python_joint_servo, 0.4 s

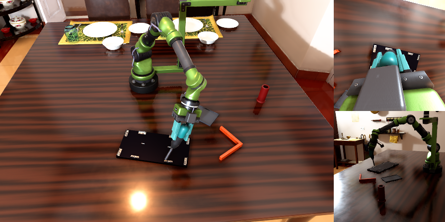R joints -30 36 -10 79 -41 61 7, 540 139 160, 40 -29 -87, 14 -92 37, 40. Camera 1111 41 865, -71 6 -70, 9 100 0
arm.servo_j([-0.529, 0.622, -0.168, 1.381, -0.718, 1.070, 0.122])
arm.gripper.move(0.040)

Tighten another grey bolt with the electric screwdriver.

arm.servo_j([-0.340, 0.443, -0.100, 1.552, -0.518, 0.963, 0.022])
arm.gripper.move(0.030)
